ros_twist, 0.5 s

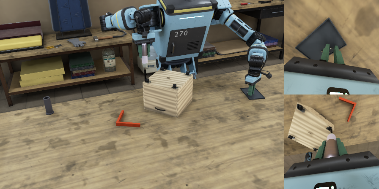R 461 -417 1095, 0 0 -100, 3 -100 0, 32. L 550 227 784, 0 0 -100, 47 -88 0, 16. Base. Camera 1840 -810 1622, -85 23 -47, 28 96 -5

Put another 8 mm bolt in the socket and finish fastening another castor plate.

right_twist: {linear: {x: 0.000, y: 0.000, z: -0.012}, angular: {x: 0.00, y: 0.00, z: 0.00}}
right_gripper: {position: 0.000}
left_twist: {linear: {x: 0.001, y: 0.001, z: -0.012}, angular: {x: 0.00, y: 0.00, z: 0.00}}
left_gripper: {position: 0.016}
cmd_vel: {linear: {x: 0.000, y: 0.000}, angular: {z: 0.000}}
